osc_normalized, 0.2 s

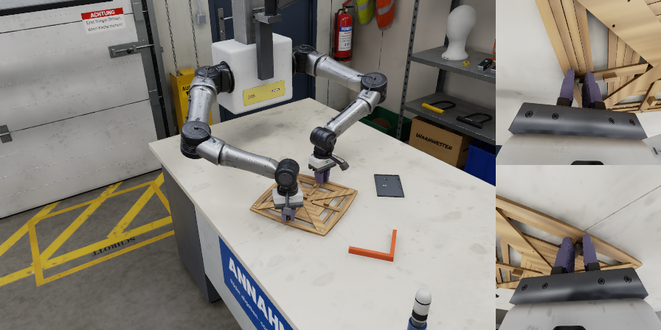R 590 -226 27, 0 0 -100, -42 -91 0, 17. L 472 14 30, 0 0 -100, 4 -100 0, 17. Base. Camera 1524 -852 896, -77 40 -51, 49 87 -6

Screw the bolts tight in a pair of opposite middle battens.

[0.000, 0.000, 0.000, 0.004, -0.002, 0.684, 0.63, 0.001, 0.001, 0.003, 0.000, 0.000, 0.684, 0.64, 0.000, 0.000, 0.000]
